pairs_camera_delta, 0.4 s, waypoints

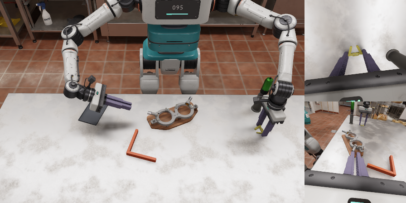R -109 21 1168, 91 28 30, -1 74 -67, 8. L 511 127 1190, 0 67 74, -12 -74 66, 50. Base. Camera 984, 0 -67 -74

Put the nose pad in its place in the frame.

R: rotation rx=+0.2 ry=+0.2 rz=+0.0 grip=+1 | L: position x=-6 y=-8 z=-8 grip=-3 | base forward=+0 left=+0 turn_left=+0.0
